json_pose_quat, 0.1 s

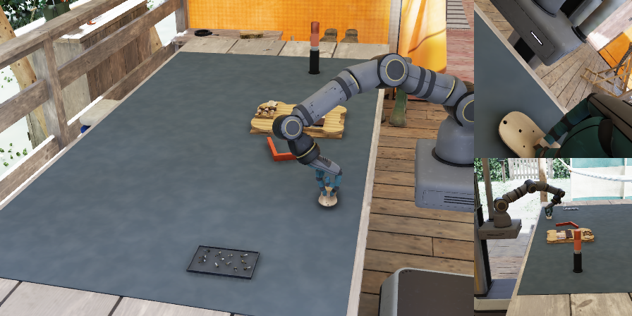R 400 268 24, 0 0 -100, -100 -6 0, 0, tips 13 31 104, 13 48 105, 5 37 55. Base. Camera 257 1630 831, 24 -85 -46, -97 -25 -4
{"arm": {"position": [0.400, 0.268, 0.024], "rotation": [0.002, 0.727, -0.687, 0.000], "gripper": 0.000, "thumb": [0.013, 0.031, 0.104], "index": [0.013, 0.048, 0.105], "middle": [0.005, 0.037, 0.055]}, "base": [0.000, 0.000, 0.000]}

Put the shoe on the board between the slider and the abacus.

{"arm": {"position": [0.401, 0.266, 0.042], "rotation": [0.001, 0.721, -0.693, -0.002], "thumb": [0.014, 0.037, 0.102], "index": [0.014, 0.041, 0.103]}}
